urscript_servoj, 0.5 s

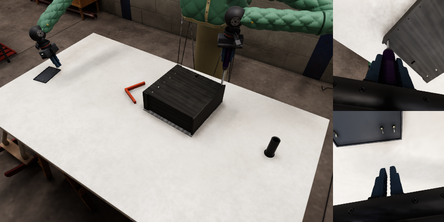R joints 73 65 -95 69 -67 71 69, 781 -645 833, -5 36 -93, -96 -28 -6, 8. L joints 78 75 -81 140 86 -91 -89, 498 316 1061, 0 0 -100, 43 -90 0, 27. Torso joints 746. Base. Camera 1524 628 1758, -59 -38 -71, -54 84 0
servoj([1.2710, 1.1367, -1.6538, 1.2083, -1.1685, 1.2389, 1.2098]) # right
rq_move(236) # right
servoj([1.3675, 1.3019, -1.4109, 2.4450, 1.5046, -1.5874, -1.5588]) # left
rq_move(192) # left
set_torso([0.746])
set_base([0.000, 0.000, 0.0000])

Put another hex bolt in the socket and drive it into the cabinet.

servoj([1.2387, 1.0803, -1.6558, 1.0363, -1.1618, 1.2587, 1.2102]) # right
rq_move(234) # right
servoj([1.3681, 1.3035, -1.4096, 2.4457, 1.5074, -1.5871, -1.5594]) # left
rq_move(214) # left
